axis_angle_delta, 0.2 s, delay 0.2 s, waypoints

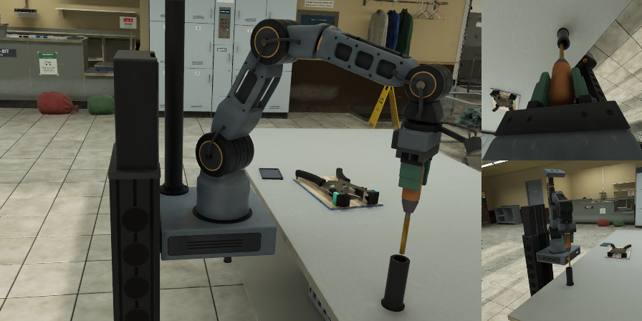R 368 -359 277, 0 0 -100, -75 -66 0, 34. Base. Camera -151 -1150 567, 20 93 -29, 98 -20 5

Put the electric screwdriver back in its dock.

position: -0.3 -0.9 -5.7; rotation: 0.04 0.00 1.00 2.9; gripper: 0.0
